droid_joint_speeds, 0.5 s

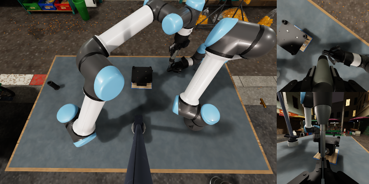R joints -23 30 111 58 45 5, 456 -257 108, -37 92 -9, 93 37 0, 2. L joints 50 38 44 82 91 84, 447 -236 307, 1 0 -100, 57 -82 0, 36. Camera -99 1 842, 43 0 -90, 1 -100 0

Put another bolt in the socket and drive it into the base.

[0.00, 0.00, 0.00, 0.00, 0.00, 0.00, 1.00, 0.00, -0.02, 0.03, 0.03, -0.02, -1.75, 0.69]
